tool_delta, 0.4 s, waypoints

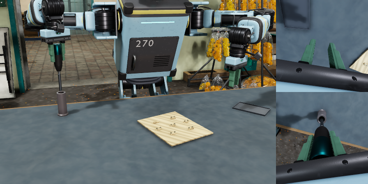R -337 257 1185, 0 100 1, -72 0 -70, 35. L 424 373 1213, -1 100 1, -72 0 -70, 30. Base. Camera 513, 0 32 95, 100 0 0

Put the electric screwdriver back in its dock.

R502499553500500500490 L500500500 B500500500
